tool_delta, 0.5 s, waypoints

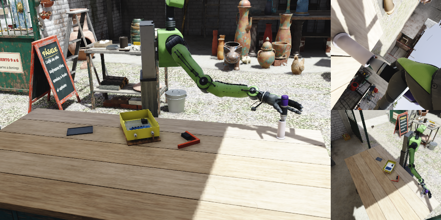R 618 662 1612, 29 13 -95, 94 15 31, 96, tips 15 -12 123, 21 106 124, 4 106 125, -12 107 122. Base. Camera 1590, -1 37 93, 100 3 0

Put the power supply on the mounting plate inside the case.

R483495405486498498500t500499500i500500500m500500500r500501500 B500500500
